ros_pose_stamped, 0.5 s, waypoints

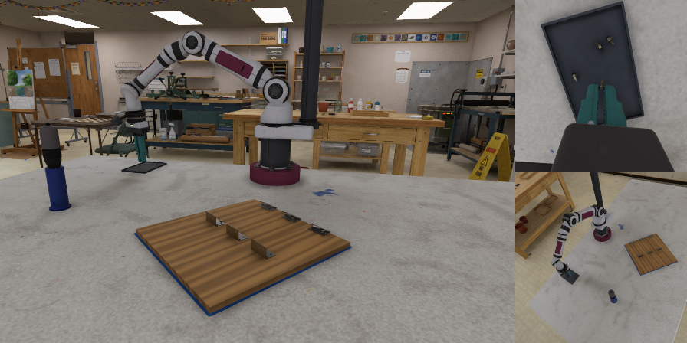R -4 -497 40, -7 3 -100, 39 92 0, 6. Camera 1015 151 295, -95 -20 -26, -21 98 2
pose: {position: {x: -0.0043, y: -0.4972, z: 0.0397}, orientation: {x: -0.197, y: -0.980, z: -0.009, w: 0.039}}
gripper: {position: 0.0063}

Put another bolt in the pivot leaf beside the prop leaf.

pose: {position: {x: 0.0747, y: -0.4648, z: 0.0579}, orientation: {x: 0.084, y: -0.991, z: -0.031, w: 0.098}}
